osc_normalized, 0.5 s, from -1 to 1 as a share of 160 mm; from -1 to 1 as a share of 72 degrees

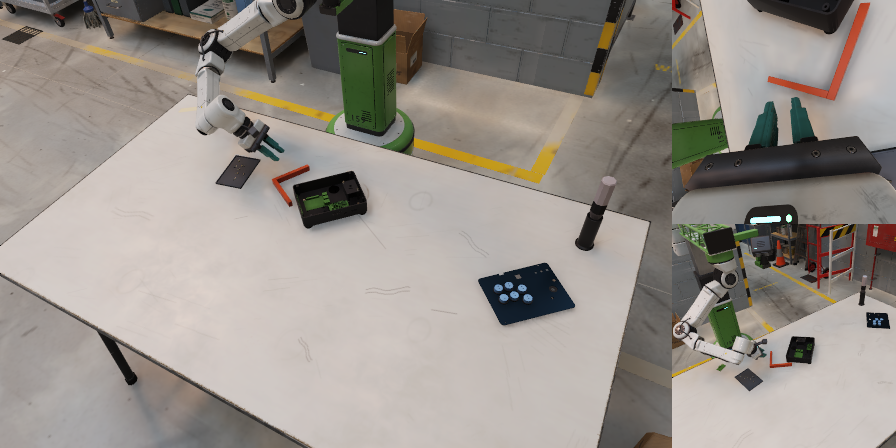R 585 23 842, -29 56 -78, 92 -6 -39, 22. Base. Camera 1588 932 1897, -56 -40 -73, -50 86 -9

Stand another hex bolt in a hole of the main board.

[0.152, -0.629, -0.132, 0.250, -0.178, 0.181, 0.53, 0.000, 0.000, 0.000]
